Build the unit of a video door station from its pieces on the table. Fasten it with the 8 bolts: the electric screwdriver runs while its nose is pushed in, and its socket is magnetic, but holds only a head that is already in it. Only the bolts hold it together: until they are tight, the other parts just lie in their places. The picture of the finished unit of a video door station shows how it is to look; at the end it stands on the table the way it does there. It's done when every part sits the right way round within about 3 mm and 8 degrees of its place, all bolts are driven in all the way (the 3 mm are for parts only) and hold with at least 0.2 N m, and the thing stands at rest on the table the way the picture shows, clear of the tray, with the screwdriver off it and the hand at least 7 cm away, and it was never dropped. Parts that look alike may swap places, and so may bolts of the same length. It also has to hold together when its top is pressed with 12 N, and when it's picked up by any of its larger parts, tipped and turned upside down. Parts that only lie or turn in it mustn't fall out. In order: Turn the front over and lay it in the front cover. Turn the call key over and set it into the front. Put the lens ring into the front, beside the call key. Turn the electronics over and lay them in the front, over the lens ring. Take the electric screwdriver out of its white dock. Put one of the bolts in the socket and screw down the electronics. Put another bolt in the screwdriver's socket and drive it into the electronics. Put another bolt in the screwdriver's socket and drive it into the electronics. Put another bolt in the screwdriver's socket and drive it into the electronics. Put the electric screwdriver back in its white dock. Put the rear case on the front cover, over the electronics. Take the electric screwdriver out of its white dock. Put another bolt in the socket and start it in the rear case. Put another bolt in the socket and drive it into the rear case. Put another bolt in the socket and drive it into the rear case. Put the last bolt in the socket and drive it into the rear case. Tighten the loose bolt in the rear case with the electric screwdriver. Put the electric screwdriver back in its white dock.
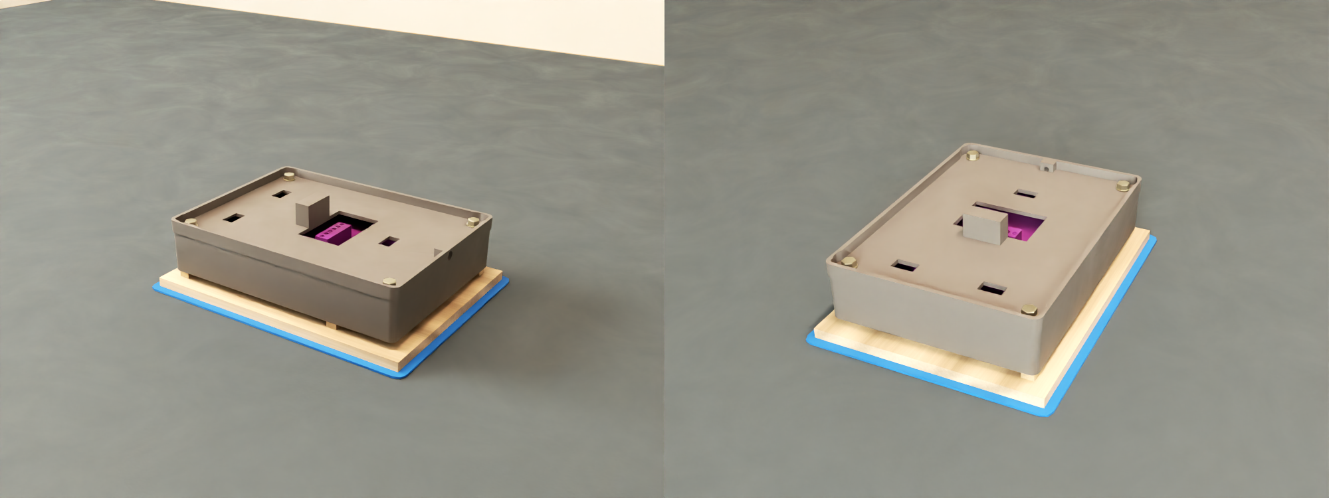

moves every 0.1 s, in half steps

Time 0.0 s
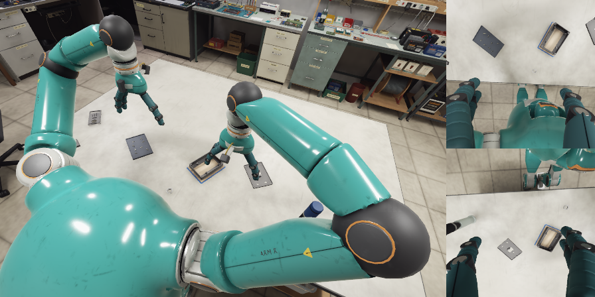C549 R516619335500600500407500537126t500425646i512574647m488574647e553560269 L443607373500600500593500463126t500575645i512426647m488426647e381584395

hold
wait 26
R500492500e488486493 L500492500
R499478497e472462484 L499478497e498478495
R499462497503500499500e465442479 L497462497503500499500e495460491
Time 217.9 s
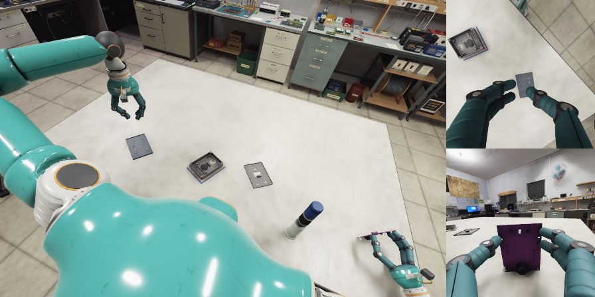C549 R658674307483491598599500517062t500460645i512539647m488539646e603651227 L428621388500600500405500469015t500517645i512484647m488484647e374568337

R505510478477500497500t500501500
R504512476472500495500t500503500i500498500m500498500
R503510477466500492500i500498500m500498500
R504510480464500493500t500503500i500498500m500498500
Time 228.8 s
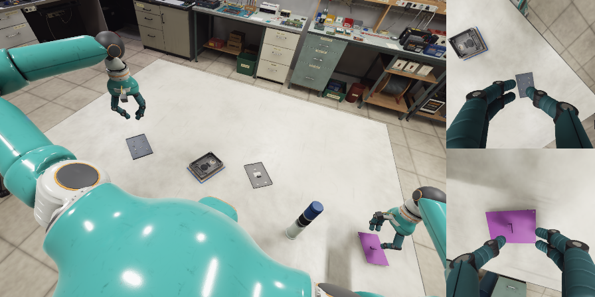C549 R658679311499599488511512599048t500467645i512532647m488532646e628611250 L428621388500600500405500469015t500517645i512484647m488484647e374568337

R495528502
R496530500
R498524499
R500518500
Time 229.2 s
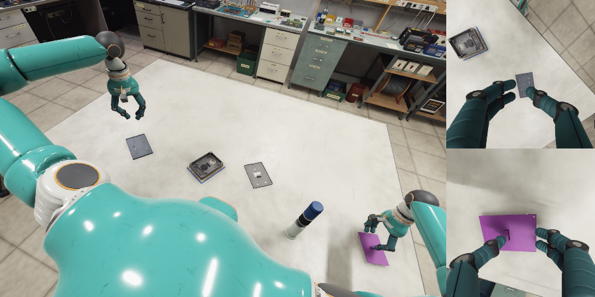C549 R657685311499599488511512599048t500467645i512532647m488532646e627614251 L428621388500600500405500469015t500517645i512484647m488484647e374568337

R500512500
R498508499
hold
hold
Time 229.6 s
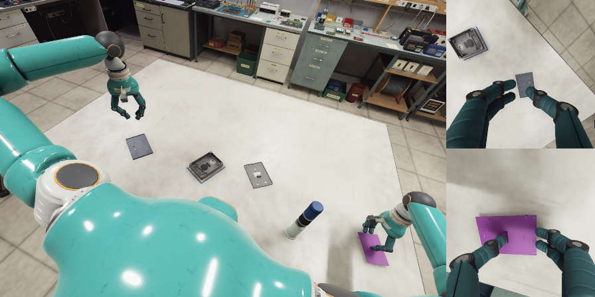C549 R657686311499599488511512599048t500467645i512532647m488532646e627615251 L428621388500600500405500469015t500517645i512484647m488484647e374568336

Rt500502500
Rt500504500
hold
Rt500504500
Rt500504500
Rt500502500i500498500m500498500
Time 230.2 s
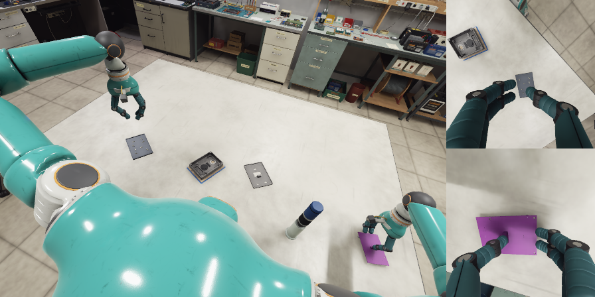C549 R657686311499599488511512599044t500471645i512532647m488532646e627615251 L428621388500600500405500469015t500517645i512484647m488484647e374568337

Rt500504499i500495499m500496499
hold
Rt500504499i500495499m500495499
Rt500505499i500495500m500496500
Rt500506499m500496500
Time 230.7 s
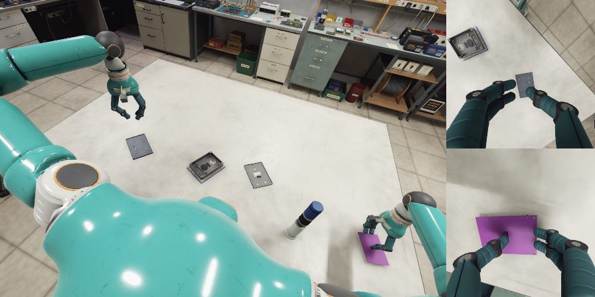C549 R657686311499599488511512599039t500472645i512529646m488529646e627614251 L428621388500600500405500469015t500517645i512484647m488484647e374568337

Ri500496500m500496500
hold
R500502500
R500498500
R502492501
R502478501
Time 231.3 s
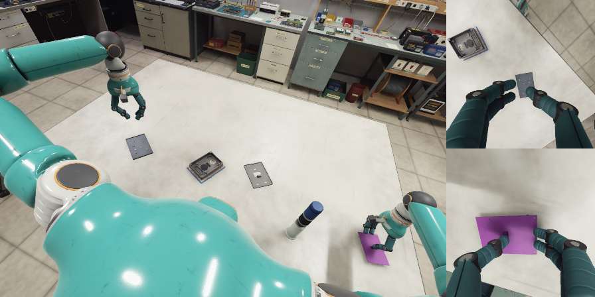C549 R657686311499599488511512599039t500473645i512529646m488529646e627614251 L428621388500600500405500469015t500517645i512484647m488484647e375568337

R500464500
R500452500
R500448500 L500500500
R500450500
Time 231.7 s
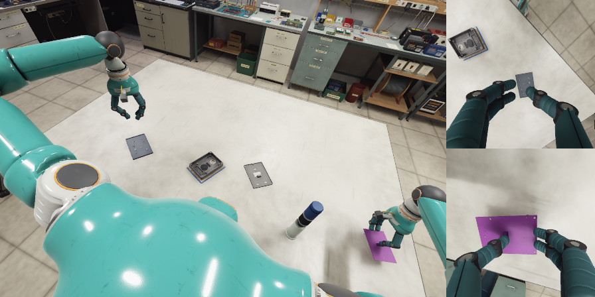C549 R657676311499599488511512599039t500473645i512529647m488529646e628610250 L428621388500600500405500469015t500517645i512484647m488484647e374568336

R500458500
R501470503
R499482502
R500492500
